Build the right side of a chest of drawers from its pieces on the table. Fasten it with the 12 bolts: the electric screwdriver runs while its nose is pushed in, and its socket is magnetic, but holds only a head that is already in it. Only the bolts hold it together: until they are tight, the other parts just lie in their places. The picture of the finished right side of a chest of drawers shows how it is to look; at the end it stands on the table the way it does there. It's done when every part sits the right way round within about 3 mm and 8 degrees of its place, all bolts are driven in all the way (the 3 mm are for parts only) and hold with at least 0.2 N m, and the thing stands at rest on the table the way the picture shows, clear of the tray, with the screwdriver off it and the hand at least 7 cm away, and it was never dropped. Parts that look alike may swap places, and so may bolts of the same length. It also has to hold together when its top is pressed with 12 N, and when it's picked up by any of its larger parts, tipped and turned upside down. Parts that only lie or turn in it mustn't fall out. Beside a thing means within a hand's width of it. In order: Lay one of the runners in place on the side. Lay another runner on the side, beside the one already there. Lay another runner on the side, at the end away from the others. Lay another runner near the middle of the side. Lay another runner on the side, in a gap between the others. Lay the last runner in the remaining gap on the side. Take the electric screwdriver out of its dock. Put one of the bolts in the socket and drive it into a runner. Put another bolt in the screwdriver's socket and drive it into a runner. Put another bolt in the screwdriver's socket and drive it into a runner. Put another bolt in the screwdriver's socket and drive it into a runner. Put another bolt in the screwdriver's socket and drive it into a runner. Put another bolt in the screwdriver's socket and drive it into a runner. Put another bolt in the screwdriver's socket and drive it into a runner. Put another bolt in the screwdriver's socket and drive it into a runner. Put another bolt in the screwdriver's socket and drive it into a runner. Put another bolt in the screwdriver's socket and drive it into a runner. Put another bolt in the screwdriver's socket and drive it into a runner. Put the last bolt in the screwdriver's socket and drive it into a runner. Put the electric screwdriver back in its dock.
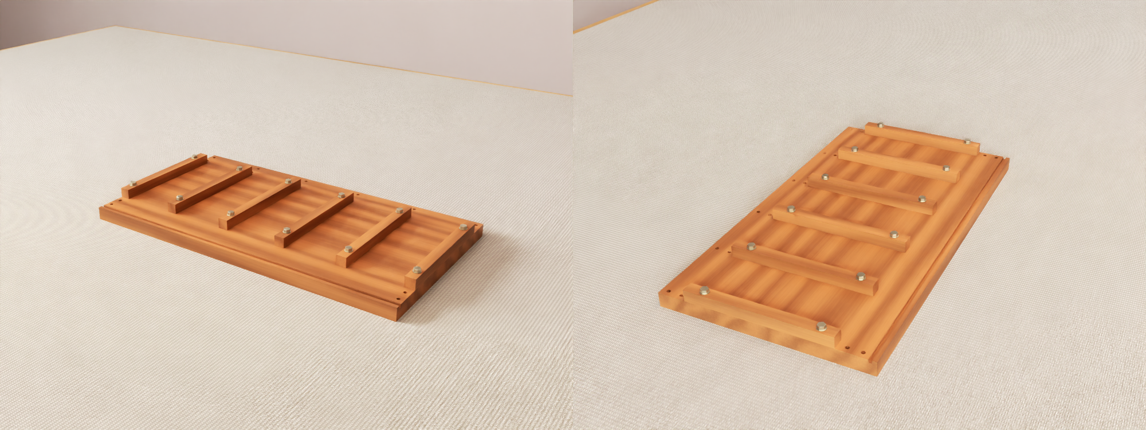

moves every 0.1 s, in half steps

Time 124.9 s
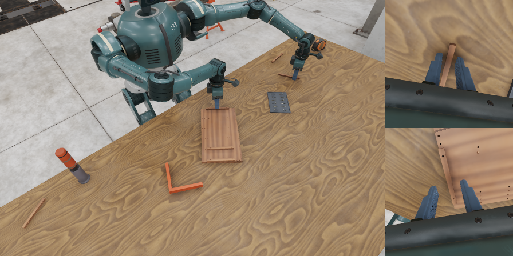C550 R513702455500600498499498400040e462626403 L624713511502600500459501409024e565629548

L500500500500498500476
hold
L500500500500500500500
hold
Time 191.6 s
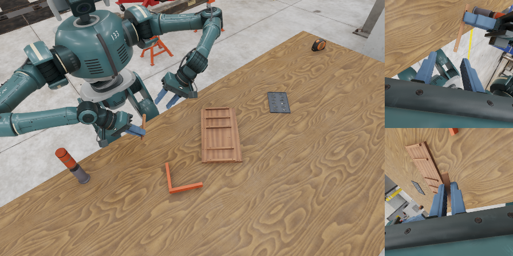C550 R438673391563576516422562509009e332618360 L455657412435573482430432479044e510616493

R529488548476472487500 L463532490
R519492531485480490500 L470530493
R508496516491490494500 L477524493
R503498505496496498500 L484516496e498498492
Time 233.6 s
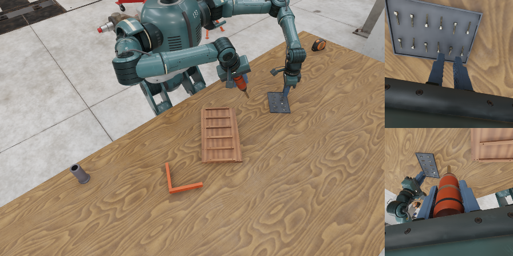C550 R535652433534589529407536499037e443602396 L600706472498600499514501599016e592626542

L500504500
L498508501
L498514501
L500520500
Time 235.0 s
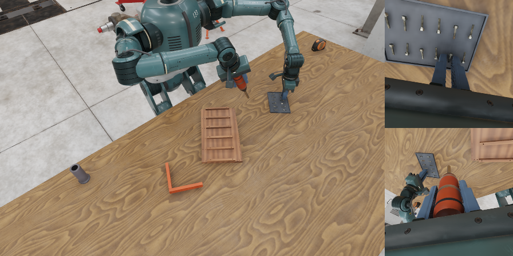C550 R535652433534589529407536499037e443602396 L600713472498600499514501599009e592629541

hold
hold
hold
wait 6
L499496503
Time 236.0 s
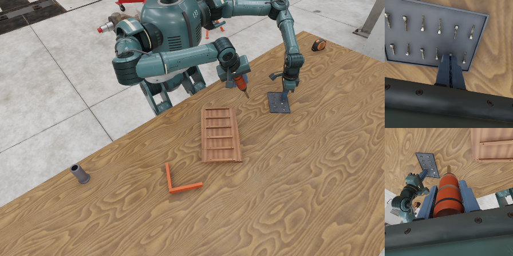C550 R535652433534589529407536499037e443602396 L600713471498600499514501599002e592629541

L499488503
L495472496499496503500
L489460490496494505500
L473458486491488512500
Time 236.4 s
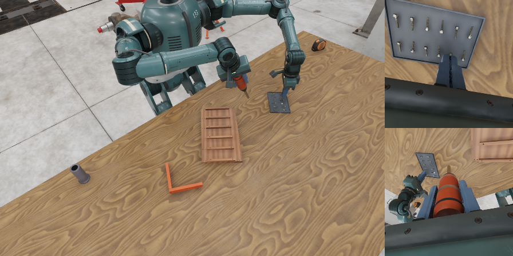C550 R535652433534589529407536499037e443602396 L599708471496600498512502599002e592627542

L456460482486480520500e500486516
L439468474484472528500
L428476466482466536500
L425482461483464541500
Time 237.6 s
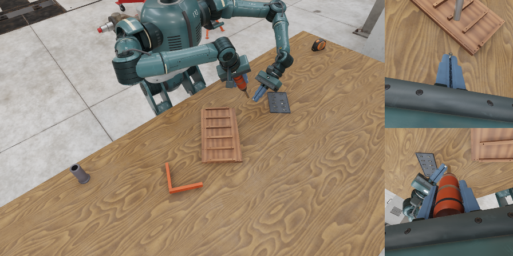C550 R535652433534589529407536499037e443601396 L554693447439562451440503580002e591635546

L475494485499490517500
L487494494499496510500
hold
hold
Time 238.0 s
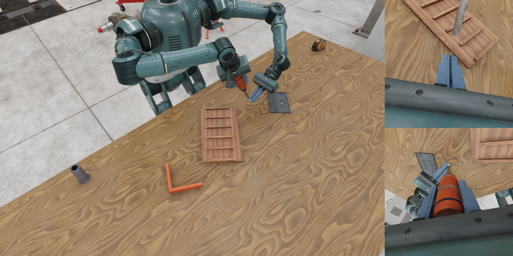C550 R535652433534589529407536499037e443601396 L550692445436556448436498577002e590637546

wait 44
R500496500
L499498498
Re498512504 Le504508502
Le503516505
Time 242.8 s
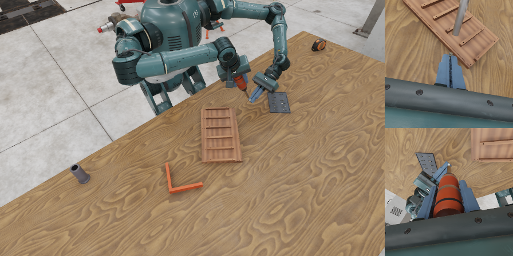C550 R535652433534589529407536499037e443602396 L550692445436556448436498577002e590637545

L499500503
R500496500e498514504 L501498502e503514505
L500500500
hold
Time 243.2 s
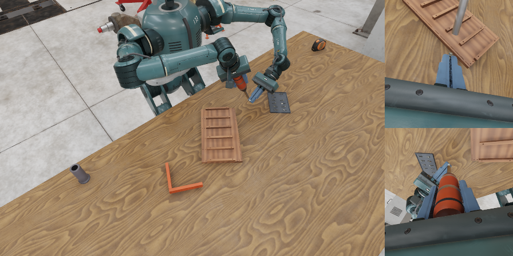C550 R535652433534589529407536499037e442606397 L550692446436556448436498577002e591641547

hold
hold
hold
hold
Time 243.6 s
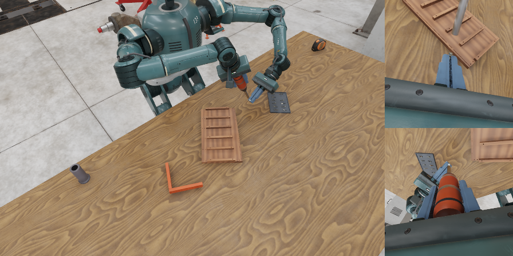C550 R535652433534589529407536499037e442605397 L550692445436556448436498577002e591641546

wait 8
L499498498
L497494499
L495490496
L491486494
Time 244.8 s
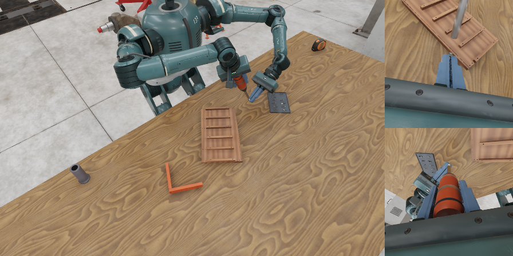C550 R535652433534589529407536499037e442605397 L549691445436556448436498577002e591640546

L489480490
L489478490
L491480494
L495484496
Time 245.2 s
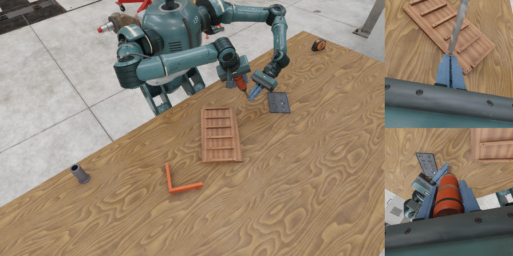C550 R535652433534589529407536499037e442605397 L547686443436556448436498577002e591639545

L496488498
L496492498
L499494498
L499494498
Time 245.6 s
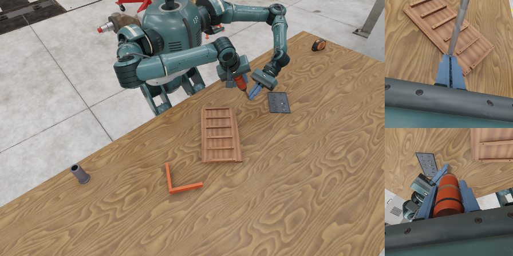C550 R535652433534589529407536499037e442605397 L547685443436557448436498577002e591638544

hold
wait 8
L499498498
L501498497
hold
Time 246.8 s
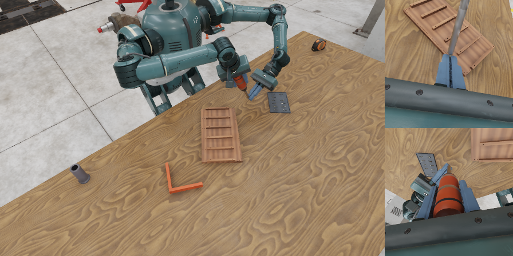C550 R535652433535589529407536499037e442605397 L547685443436557448436498577002e591638544

L501496497
hold
L501496497
hold
L502498499
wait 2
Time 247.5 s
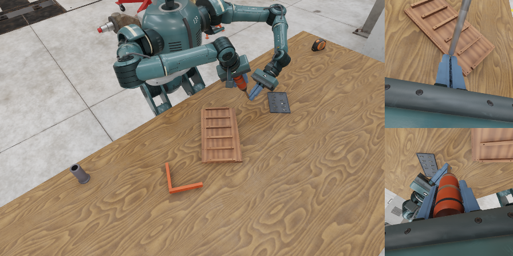C550 R535652433535589529407537499037e442605397 L547685442436556448436498577002e591638544

hold
L497498499
hold
hold
L498498501
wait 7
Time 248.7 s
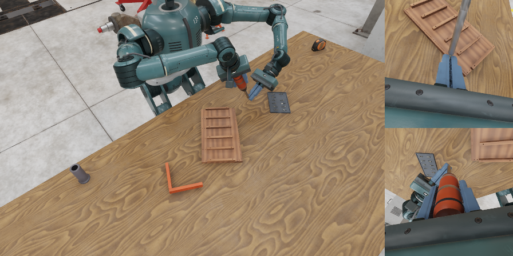C550 R535652433534589529407536499037e442605397 L547685442436556448436498577002e591638544

hold
R501500502499496498500
R501500502495488496500
R500500500490476492500
R500500500484460486500
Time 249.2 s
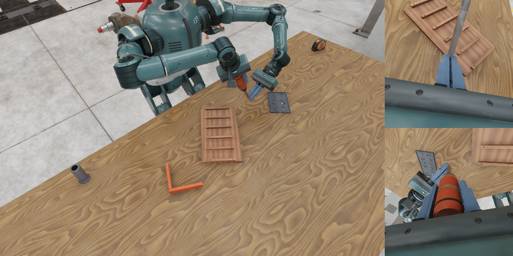C550 R535652433534589529408538493037e442606397 L547685442436556448436498577002e591638544

R500500500480446482500
R500500500473434479500
R500498500471428475500
R500500500471428475500e503512498
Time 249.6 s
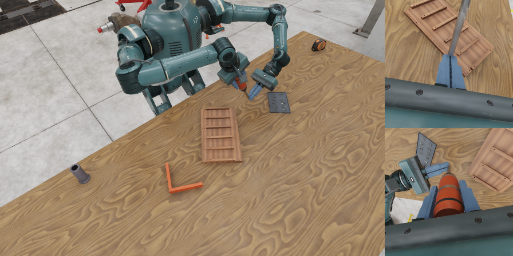C550 R535652433535589528432545443037e443610395 L547685442436556448436498577001e591638544

R498500501473434479500
R499500503474440481500 L500500500
R499500503479452485500
R500498500488468491500
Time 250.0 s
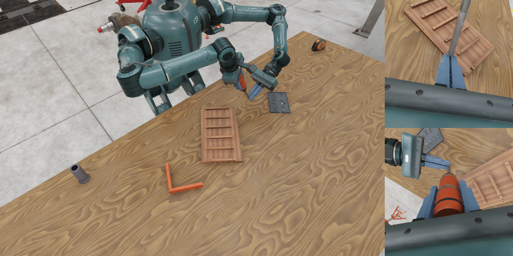C550 R535652433536589527467539414037e443613395 L547685442436556448436498577002e591638544

R500498500495482496500
hold
L500500500
R499498503500500500500
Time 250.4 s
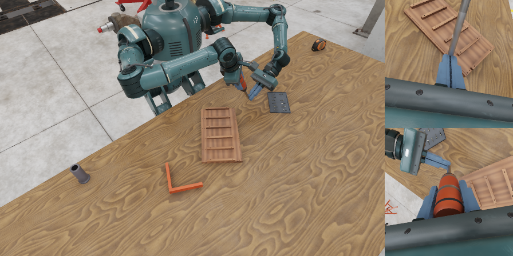C550 R535652432536589527478537410037e444613395 L547685442436556448436498577001e591638544

hold
hold
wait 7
L500502500499500498516
hold
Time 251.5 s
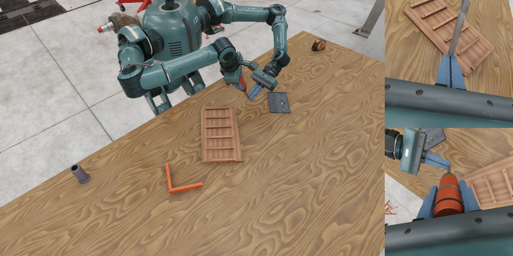C550 R535652433536589527478536409037e444613395 L547685442436556448436499577001e591638544

hold
L500500500
hold
hold
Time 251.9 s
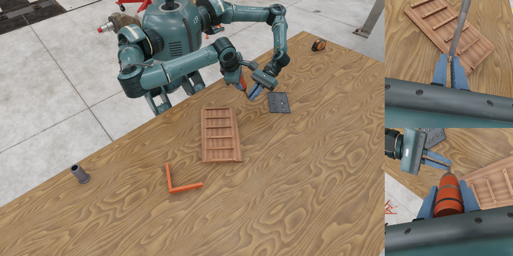C550 R535652433536589527478537409037e444613395 L547685442436556448436499577013e591638544

R499498498
hold
hold
L503496505
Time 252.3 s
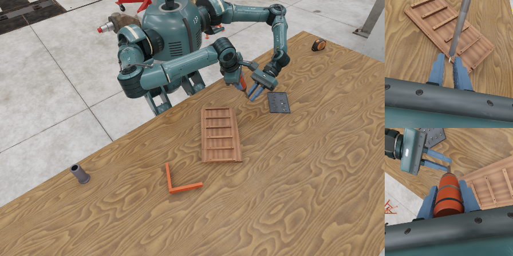C550 R535652433536589527478537410037e444613395 L547685442436556448436499577017e591638544

L511494510
L524492520501502497500
L537492529501504495500
L545496536502508485500
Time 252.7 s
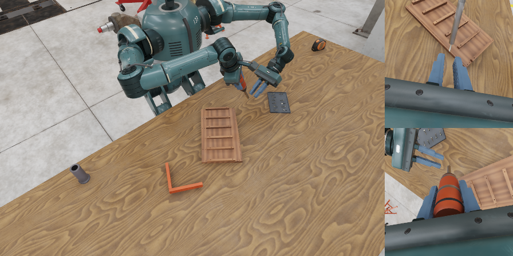C550 R535652433536589527478537410037e444613395 L553683447437559449438501578017e591637548

R499498503500502500500 L551504537504512472500
R499500505502506503500 L553516538507518461500
R496502509502512508500 L554526539509524453500e502474503
R492504514502522515500e509478506 L556530538509528450500
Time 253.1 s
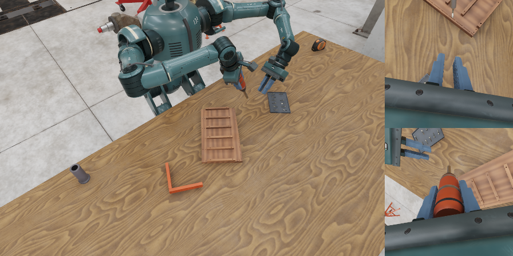C550 R535653434534591526470536412037e444613395 L565688456452578461453514587017e591633551

R488506519503532520500 L556528538512530451500
R488506526503542524500 L557530540516532453500
R485512533502548527500 L558534542519534454500
R486510532501550528500 L559528539518534456500
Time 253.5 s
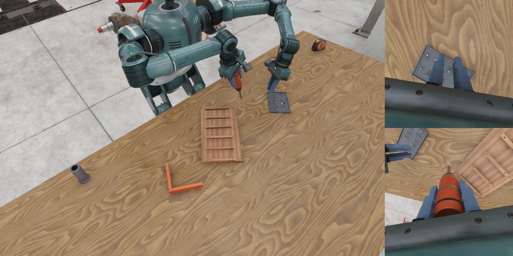C550 R532655440523596518438529427037e448606398 L579694465475595481481515597017e591629549

R485510530499552526500 L554528539520534460500
R486510532498552524500 L549532534520530467500
R488510533496552524500e534462533 L540536527517524473500
R488510533493554523500 L525538518512516481500
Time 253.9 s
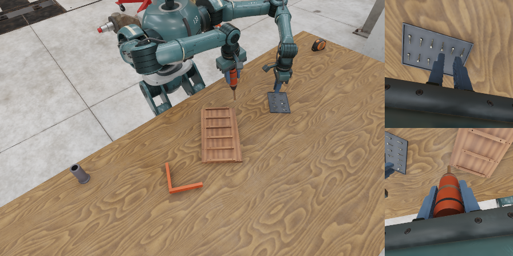C550 R529658447510599509410513457037e456599404 L589702472495600497504503600017e592628547

R488512531493552519500 L512534512505508490500
R489516528493548516500 L503526505502502496500
R488520523492540514500 L500518500
R492524517495528510500 L499508498
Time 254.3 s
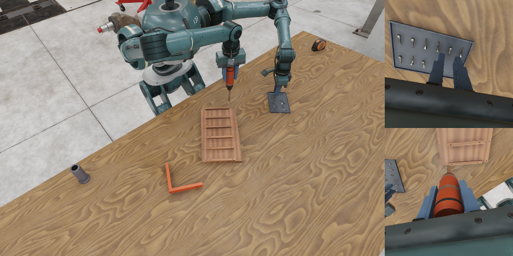C550 R526663453500600501401500489037e462594411 L590707473498600499506501600017e592630545

R493526511496516505500
R496522505498508501500
R499514503
R500506500 L500500500
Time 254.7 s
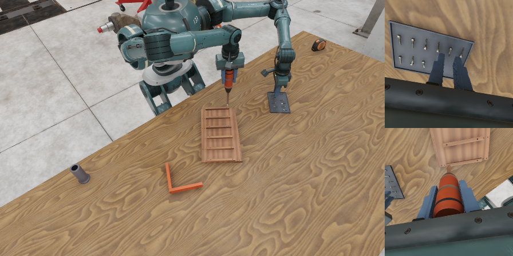C550 R526667454498600500400498494037e465594412 L590707473498600499506501600017e592630545

hold
hold
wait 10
R500500500
R498502501
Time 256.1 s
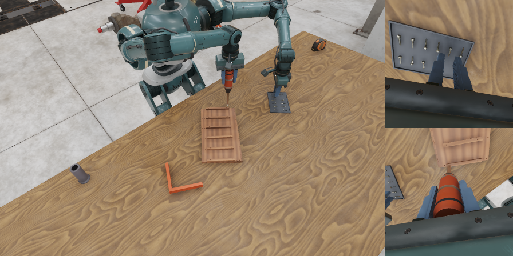C550 R526667453498600500400498494037e465595412 L590707473498600499506501600017e592630545

R498506501
R498508501
R498508501e504498502
R498506501
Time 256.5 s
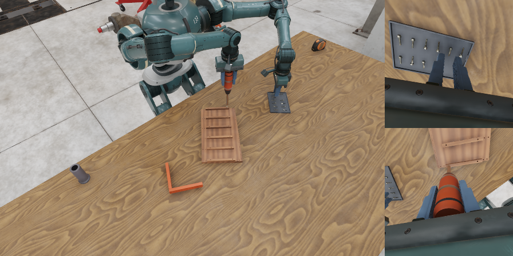C550 R525669454498600500400498494037e465595412 L590707473498600499506501600017e592630545

R499504503
R498504501
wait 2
R500500500
hold
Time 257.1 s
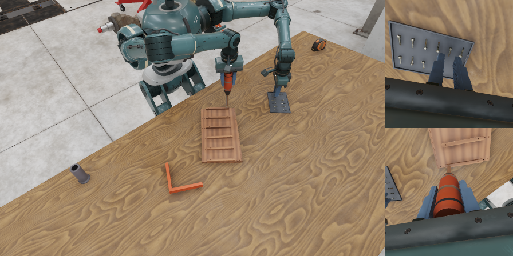C550 R525671454498600500400498494037e465595412 L590707473498600499506501600017e592630545

R500500500
R500502500
R500504500
R500498500
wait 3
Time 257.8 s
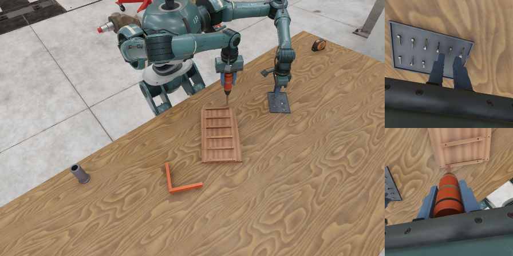C550 R525671454498600500400498494037e465595412 L590707473498600499506501600017e592630545

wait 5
R498498501
R498496501
R499496503
hold
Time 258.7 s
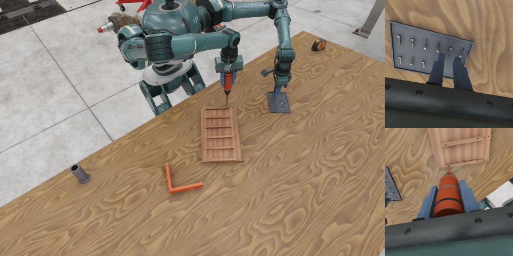C550 R525670454498600500400498494037e465595412 L590707473498600499506501600017e592630545

R500498500
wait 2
R498500501
hold
R500502500
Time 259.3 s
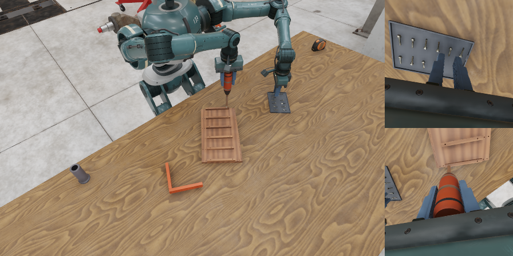C550 R525671454498600500400498494037e465595412 L590707473498600499506501600017e592630545

hold
R501504502
R502506499
R500498500
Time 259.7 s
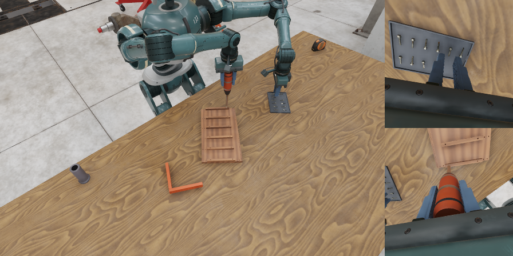C550 R525671454498600500400498494037e466595412 L590707473498600499506501600017e592630545

hold
hold
hold
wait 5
R503496501
